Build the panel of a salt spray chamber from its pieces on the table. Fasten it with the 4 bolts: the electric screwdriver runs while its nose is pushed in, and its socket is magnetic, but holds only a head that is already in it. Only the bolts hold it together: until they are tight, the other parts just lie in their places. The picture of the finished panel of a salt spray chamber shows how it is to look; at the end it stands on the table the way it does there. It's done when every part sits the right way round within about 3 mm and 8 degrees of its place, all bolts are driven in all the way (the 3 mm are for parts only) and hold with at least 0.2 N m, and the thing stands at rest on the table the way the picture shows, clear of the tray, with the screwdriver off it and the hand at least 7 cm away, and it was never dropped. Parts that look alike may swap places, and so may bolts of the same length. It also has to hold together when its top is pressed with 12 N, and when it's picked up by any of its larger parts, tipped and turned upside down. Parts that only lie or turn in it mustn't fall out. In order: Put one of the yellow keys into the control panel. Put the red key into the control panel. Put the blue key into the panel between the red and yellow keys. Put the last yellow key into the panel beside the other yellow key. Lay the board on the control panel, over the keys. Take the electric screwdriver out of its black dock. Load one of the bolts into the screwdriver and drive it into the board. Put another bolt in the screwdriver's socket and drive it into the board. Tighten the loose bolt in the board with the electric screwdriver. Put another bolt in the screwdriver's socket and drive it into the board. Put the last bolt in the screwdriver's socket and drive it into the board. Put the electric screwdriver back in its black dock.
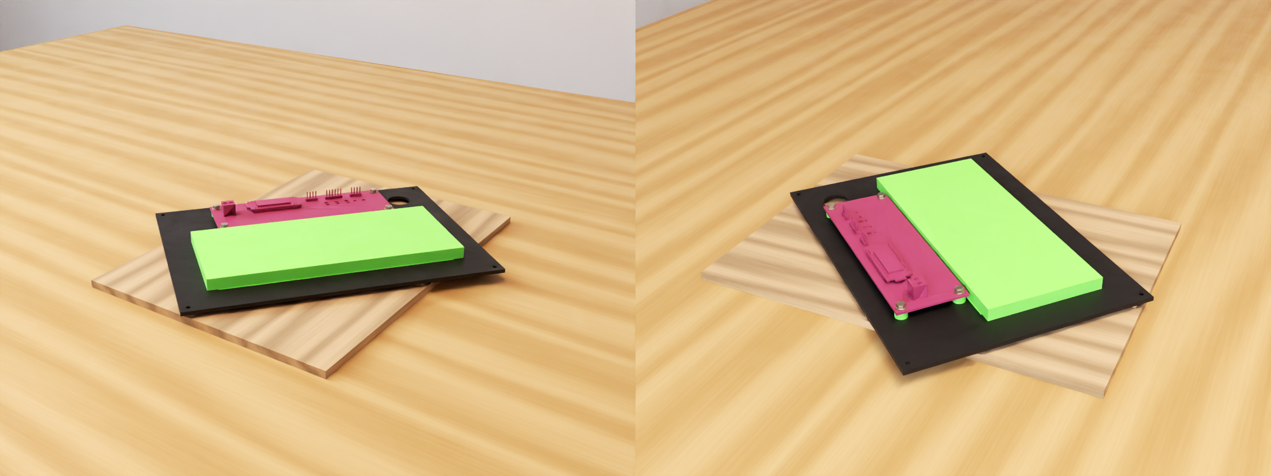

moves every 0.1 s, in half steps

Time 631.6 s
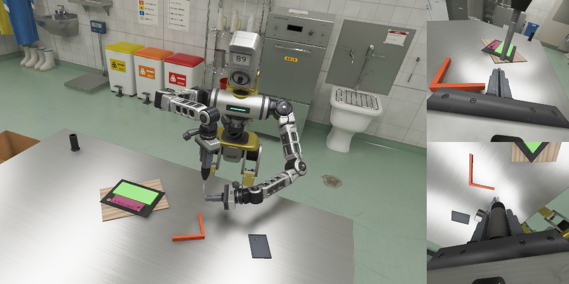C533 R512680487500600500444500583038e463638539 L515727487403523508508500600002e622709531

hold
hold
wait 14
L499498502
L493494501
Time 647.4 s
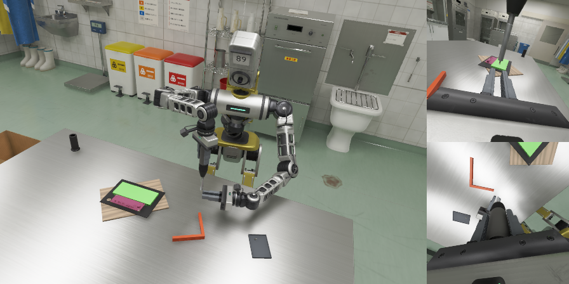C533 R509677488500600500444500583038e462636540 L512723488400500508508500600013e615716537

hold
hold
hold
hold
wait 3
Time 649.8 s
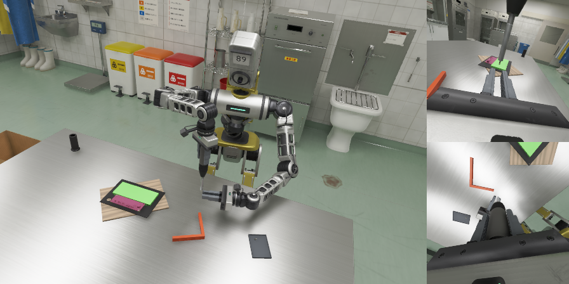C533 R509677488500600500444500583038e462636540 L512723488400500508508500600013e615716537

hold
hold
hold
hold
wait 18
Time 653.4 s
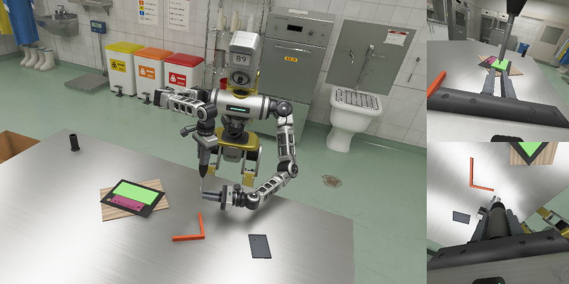C533 R509677488500600500444500583038e462636540 L512723488400500508508500600013e615716537

hold
hold
hold
hold
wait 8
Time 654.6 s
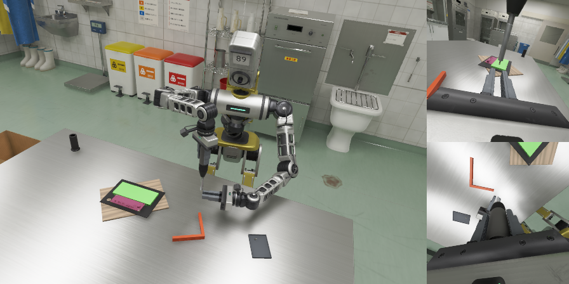C533 R509677488500600500444500583038e462636540 L512723488400500508508500600013e615716537

hold
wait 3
R497494501 L506500501
R490488502 L516502499
R477482502 L530504495500500496500
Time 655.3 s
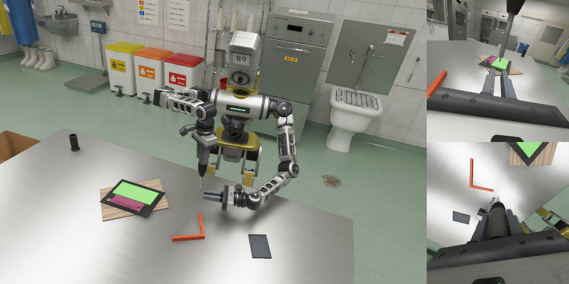C533 R508676488500600500444500583038e462636541 L514723488400500508508500600013e616716537

R461482503 L546506489502500487500
R438484503 L560508479506500474500
R418490503 L571514466510498458500
R403496501 L573514458512496445503e563416451
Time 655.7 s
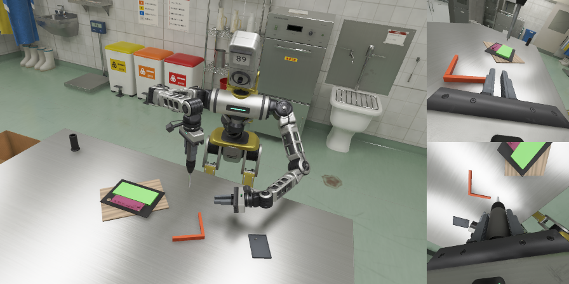C533 R493673488500600500444500583038e455636545 L527726482403523508506493600015e627709533

R398502498 L570514459512496441500
R398504498 L569514461510494440494
R399508501 L566518462511492438500
R401510502 L564518461510490440500
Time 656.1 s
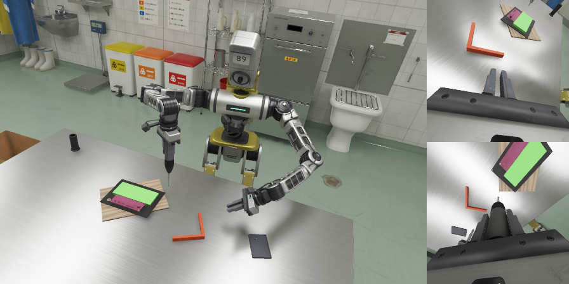C533 R472675488500600500444500583038e446639551 L541729474422562507496485599010e634691523

R403516501e470508529 L564520461508490439500
R405518502 L566520462506488438500
R405520502 L565518459505486440500
R403524501 L568518458503486441503
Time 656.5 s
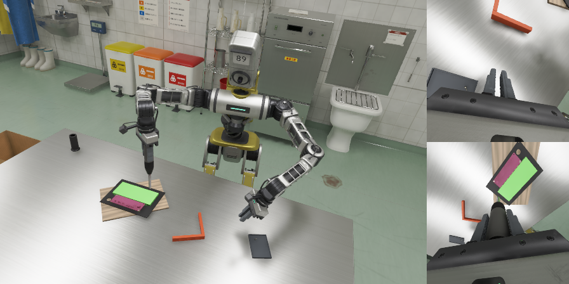C533 R451680488501600500444500583038e440641557 L556733465455589504480485597012e630679517

R402526500 L568522458503486441500
R402528500 L570526459501484445496
R400530499 L569532461499486448500
R402536500 L557532466498490459500
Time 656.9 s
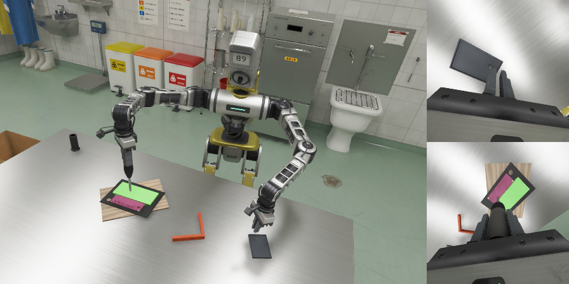C533 R430687488501600500444500583038e437645558 L570739456493600502466496594009e619673512

R408544501 L534526477497494474500
R419548504 L516518490497496487500
R435546505
R455536504 L500502500
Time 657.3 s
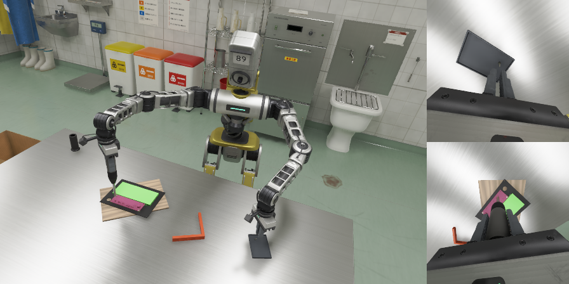C533 R413697489501600500444500583038e438650557 L574742454502600501463500593009e614673512

R472526502
R487514500 L500500500
R496504500
hold
hold
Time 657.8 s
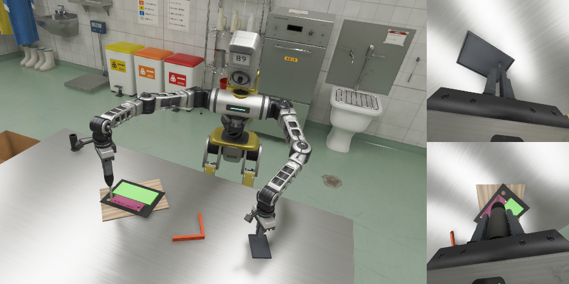C533 R410701489500600500444500583038e439652555 L574742454502600500463500593009e614673512

hold
hold
hold
L500500500501500498500
hold
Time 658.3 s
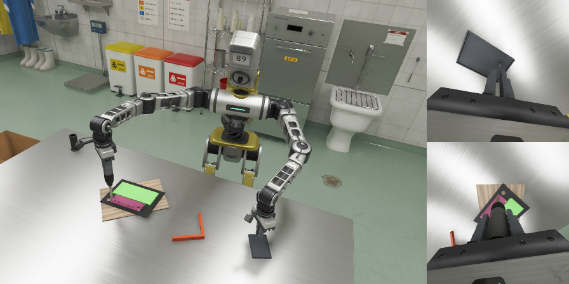C533 R410700489500600500444500583038e439652555 L573742454502600501463500593009e614673512

hold
hold
hold
hold
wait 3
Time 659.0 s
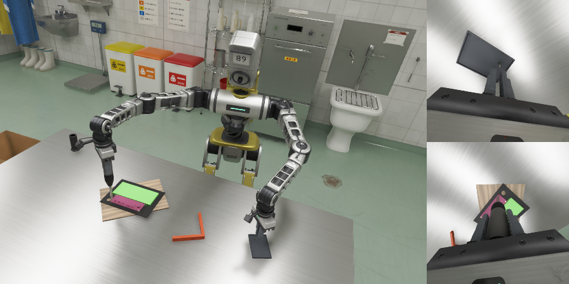C533 R410700489500600500444500583038e439652555 L574742454502600501463500593009e613673511

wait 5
R499500502
R496504504
R496506504
R496504503
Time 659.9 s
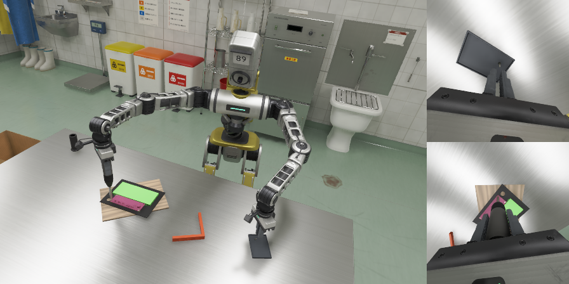C533 R410702490500600500444500583038e438652556 L573742454502600501463500593009e613673511

R500502500
R500502500
R501502498
R500502500
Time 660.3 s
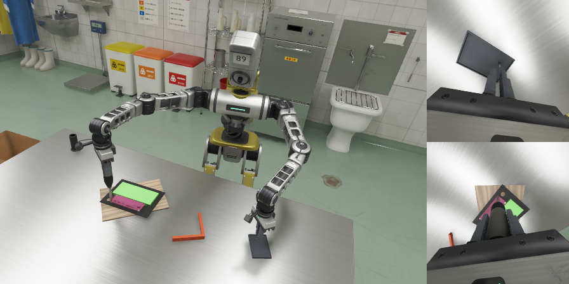C533 R409703490500600500444500583038e438653555 L574742454502600501463500593009e613673511

R500502500
R500502500
R500502500
R502500501
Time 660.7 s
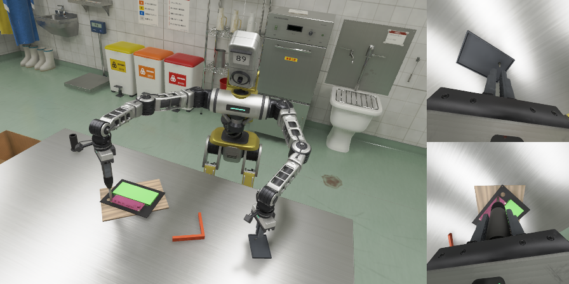C533 R409704490500600500444500583038e438653555 L573742454502600501463500593009e613673511

R501500503
R501500503
R499502502
R499504502500500500500
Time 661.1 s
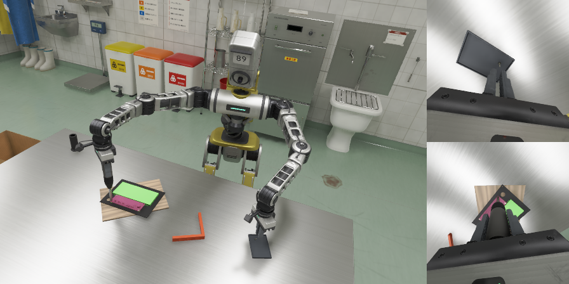C533 R409704490500600500444500583038e438654556 L574742454502600501463500593009e613673511

hold
R500496500
hold
hold
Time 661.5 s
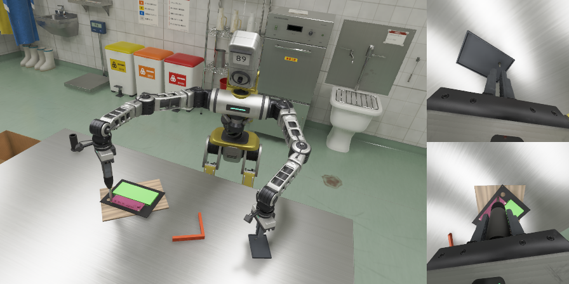C533 R409704490500600500444500583038e438654556 L573742454502600501463500593009e613673511

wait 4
R500498500
hold
R500500500
R502502501
R500504500
R500506500
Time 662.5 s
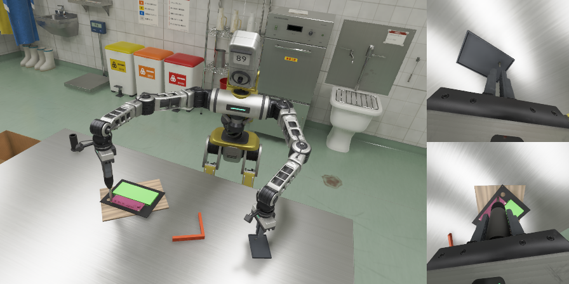C533 R410704490500600500444500583038e438654556 L574742454502600501463500593009e613673511

R498508499
hold
R498508499
hold
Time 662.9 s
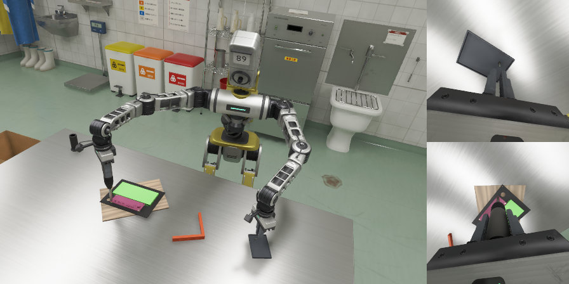C533 R409705490500600500444500583038e438654556 L574742454502600501463500593009e613673511

R500508500
hold
R500510500
R500510500
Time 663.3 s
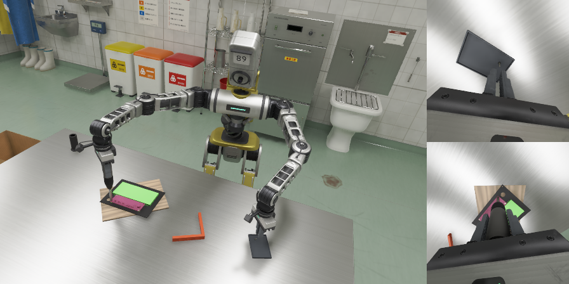C533 R410705490500600500444500583038e438654556 L574742454502600501463500593009e613673511

R499512502
R499512502
hold
hold
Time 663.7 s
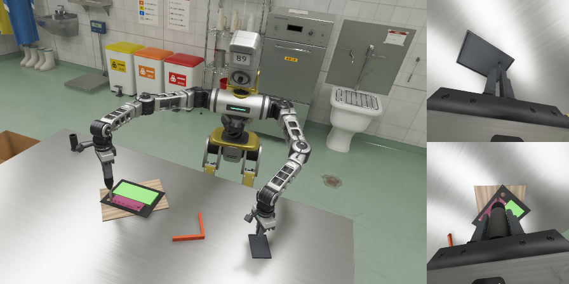C533 R409706490500600499444501583038e437654557 L574742454502600501463500593009e613673511

hold
hold
hold
hold
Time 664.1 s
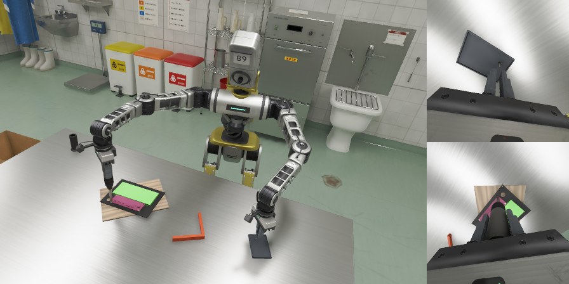C533 R410706490500600499444501583038e437654557 L574742454502600501463500593009e613673511

hold
R500512500
hold
hold
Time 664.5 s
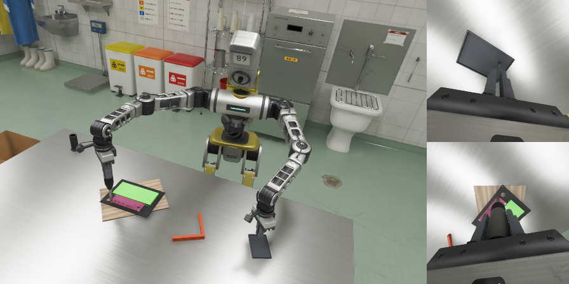C533 R409706490500600499444501583038e437654557 L574742454502600501463500593009e613673511

hold
R500514500
R500510500
hold
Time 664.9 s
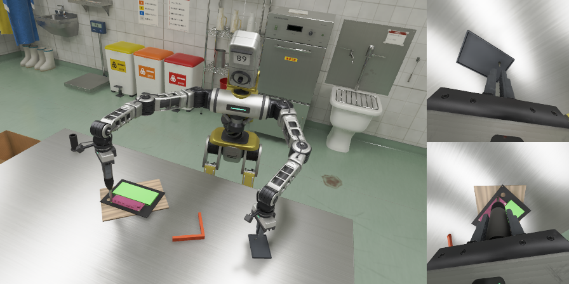C533 R410706490500600500444500583038e437654557 L574742454502600501463500593009e613673511

hold
hold
hold
hold
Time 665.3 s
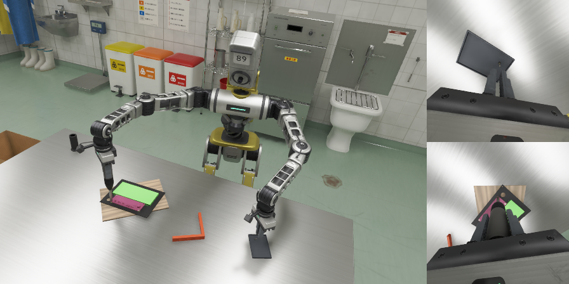C533 R410706490500600500443500582037e437654557 L574742454502600501463500593009e613673511

hold
hold
hold
hold
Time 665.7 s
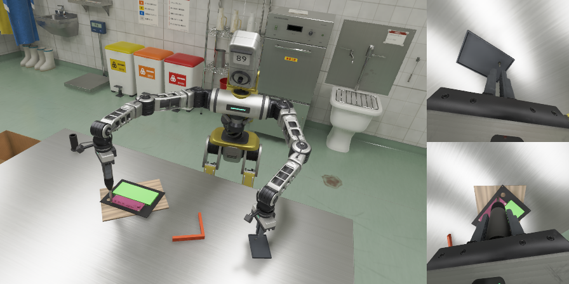C533 R410706490500600500444500583037e437654557 L574742454502600501463500593009e613673511

hold
R496506504496500498500
R493500514491500496500
R487500525484500492500
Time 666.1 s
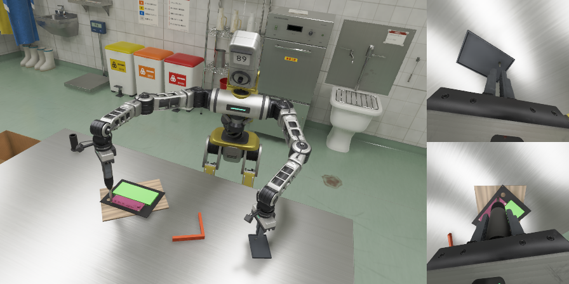C533 R409706491501600497443504582037e435654560 L574742454502600501463500593009e613673511

R486504533479500489500
R484508541475500487500
R482510545473500487500
R481510542475500487500
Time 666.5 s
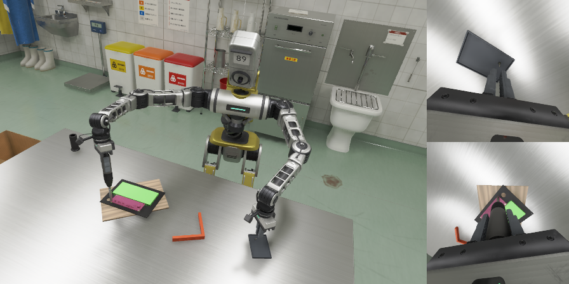C533 R406706499510597477445525579037e425657579 L574742454502600501463500593009e613673511

R483512538479500489500
R487508529484500492500
R493502519491500496500
R496492509499500497500
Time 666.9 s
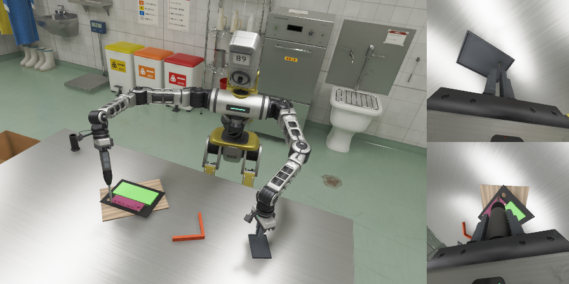C533 R403708505517591462447541574037e422660592 L574742454502600501463500593009e613673511

R498484504
R501484498
R501490498
hold
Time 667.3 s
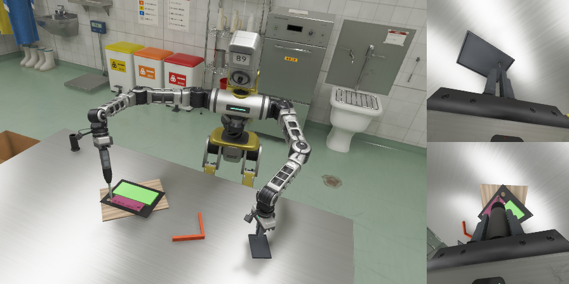C533 R403706505517591463447540575037e422659592 L573742454502600501463500593009e613673511

hold
hold
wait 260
L498502499500498500500
L496506498500496500500
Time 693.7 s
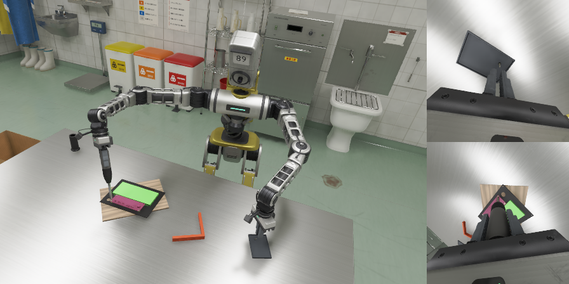C533 R403706505517591463447540575037e422659592 L573742454502600501462500593009e613673511

L494508499500494500500
L494510499500492500500
L495510497500492500500
L495508497500492500500
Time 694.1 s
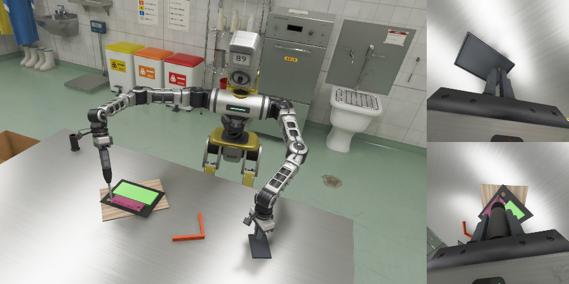C533 R403706505517591463447540575037e422659592 L572744453502600501457500590009e610674511

L495508497499492502500
L495510497499494502500
L494510499500496500500
L496510500500496500500
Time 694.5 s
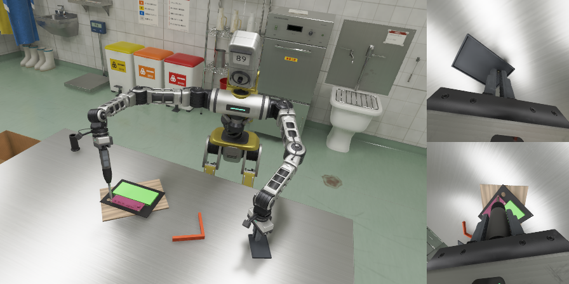C533 R403706505517591463447540575037e422659592 L571746453502600501453500589009e608675512

L500508500
L500506500
L500506500
L499506502
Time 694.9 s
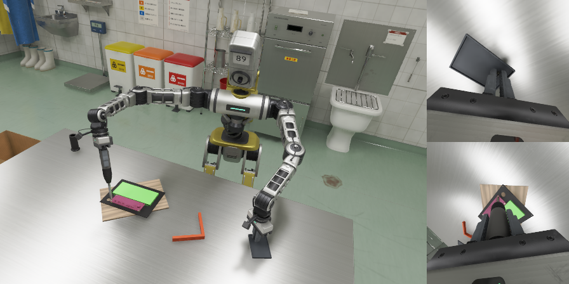C533 R403706505517591463447540575037e422659592 L571748453502600501453500588009e608676512

L499506502
L500506500
L500506500
L501510503
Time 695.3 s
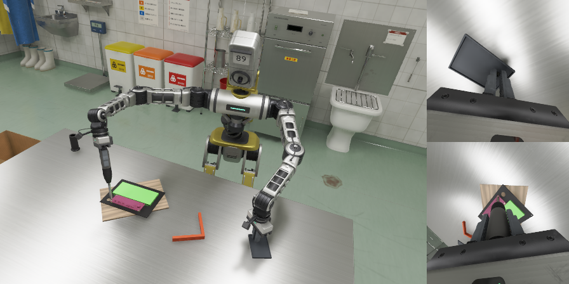C533 R403706505517591463447540575037e422659592 L571748453502600501453500588009e607677512

L501512503
L500500500
hold
hold
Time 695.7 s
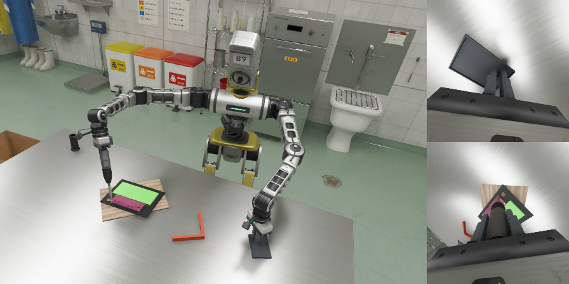C533 R403707505517591463447540575037e422659592 L570748453502600501453500588009e607677512

L501500503
hold
hold
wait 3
L502498501500500500497
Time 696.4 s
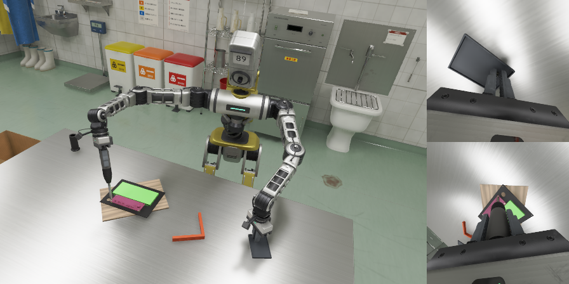C533 R403706505517591463447540575037e422659592 L570748453502600501453500588009e608677512

hold
hold
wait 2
L500500496
L502500492
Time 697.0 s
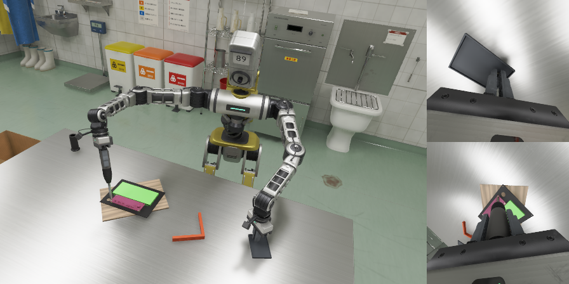C533 R403706505517591463447540575037e422659592 L571748453502600501453500588006e607677512

L503500495
L503500499500500500506
hold
hold
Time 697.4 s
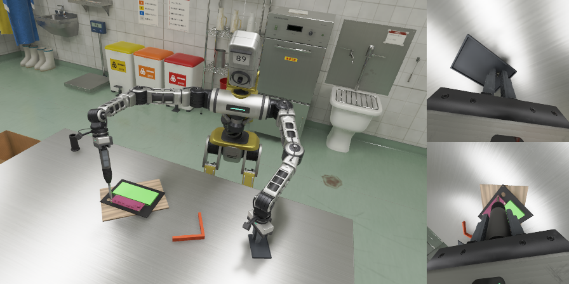C533 R403706505517591463447540575037e422659592 L571748452502600501453500588012e607677512

hold
hold
L504500502
L507500504
L512500504
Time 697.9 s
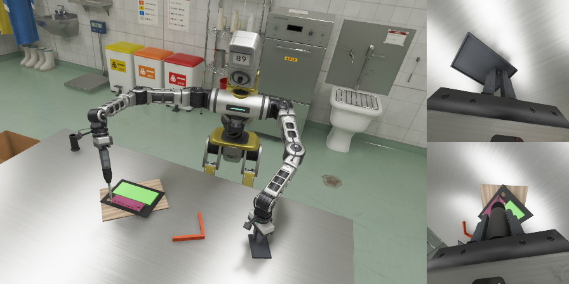C533 R403706505517591463447540575037e422659592 L572748453502600501453500588012e608677512

L510500503
L507500504
hold
L500500500
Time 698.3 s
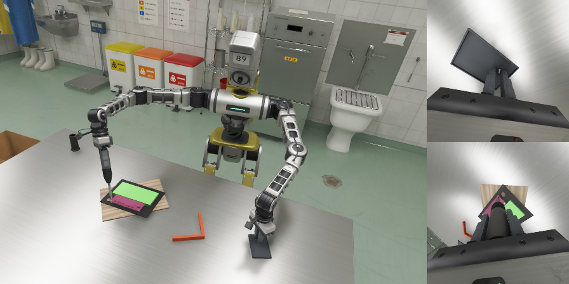C533 R403706505517591463447540575037e422659592 L573748453502600501453500588012e610676512

L500500500500500500497
hold
L500500500500500500497
hold
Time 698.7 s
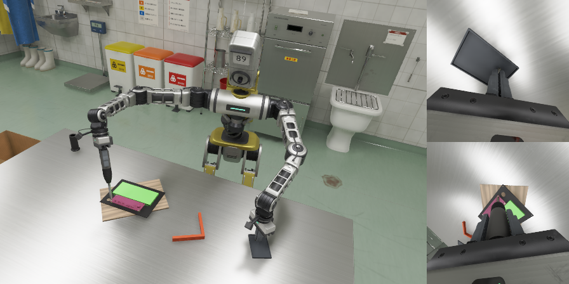C533 R403706505517591463447540575037e422659592 L573748453502600501453500588002e610677512

L500500500500500500505
hold
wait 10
L498498499
L496498498
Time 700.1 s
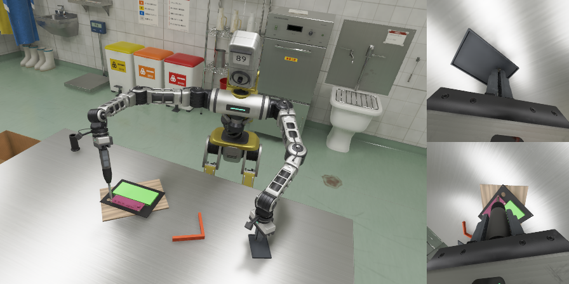C533 R403706505517591463447540575037e422659592 L573748453502600501453500588004e609677512

L496500498
hold
L500502500
L500502500500500500497
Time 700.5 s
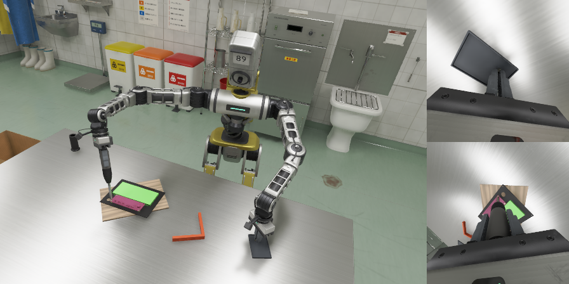C533 R403706505517591463447540575037e422659592 L573748453502600501453500588004e609677512

hold
hold
hold
hold
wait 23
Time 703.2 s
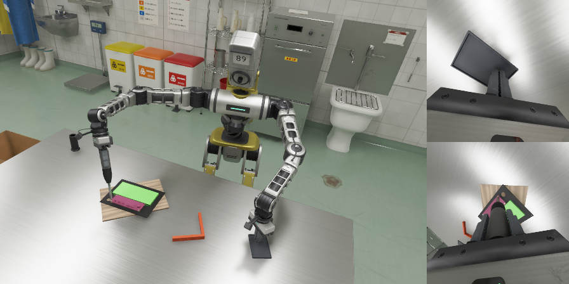C533 R403706505517591463447540575037e422659592 L572748453502600501453500588002e608677512

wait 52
R500494500 L502500501
R500486500 L504490502
R503474499 L503476504500502500500
R510458498502500501500 L495456506504508509500
